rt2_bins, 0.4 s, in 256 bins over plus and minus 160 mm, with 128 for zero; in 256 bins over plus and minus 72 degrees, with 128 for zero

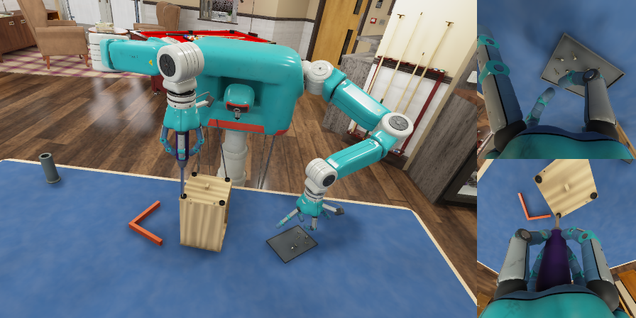R 504 -106 343, -5 -1 -100, 98 21 -5, 25, tips 0 -19 123, 19 0 123, 0 19 122, -19 0 123. L 402 273 50, 0 0 -100, 92 38 0, 11, tips 0 12 111, 96 0 109, 0 -12 111, -97 0 108. Base. Camera 1038 39 695, -83 -1 -55, -9 99 11

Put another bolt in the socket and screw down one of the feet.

0 129 130 128 128 128 128 235 128 128 128 128 128 128 128 128 128 128 128 128 128 128 128 128 128 128 232 128 128 128 128 128 128 128 128 128 128 128 128 128 128 128
